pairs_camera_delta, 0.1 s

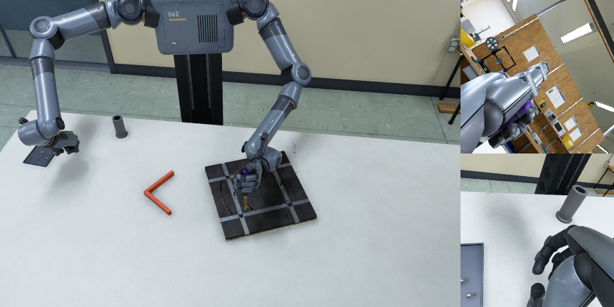R -609 -10 1438, -28 57 78, 72 -41 56, 3, tips 17 33 107, 25 60 109, 6 43 75, -13 41 66. L -6 65 1125, -92 4 -40, -36 -51 78, 0, tips 70 -94 79, 25 -47 84, 6 -37 73, -13 -38 72. Base. Camera 1087, 0 -69 -73

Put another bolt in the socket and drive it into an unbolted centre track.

R: position x=-44 y=-1 z=+10 rotation rx=-0.5 ry=-7.4 rz=-11.5 thumb thumb_x=+0 thumb_y=+0 thumb_z=+0 index index_x=+0 index_y=+0 index_z=+0 middle middle_x=+0 middle_y=+0 middle_z=+0 ring ring_x=+0 ring_y=+0 ring_z=-1 | L: position x=+4 y=+7 z=+2 rotation rx=+0.2 ry=+0.0 rz=-0.4 thumb thumb_x=-2 thumb_y=-2 thumb_z=+0 index index_x=+0 index_y=+1 index_z=-2 middle middle_x=+0 middle_y=-2 middle_z=-3 ring ring_x=+0 ring_y=-1 ring_z=-3 | base forward=+0 left=+0 turn_left=+0.0
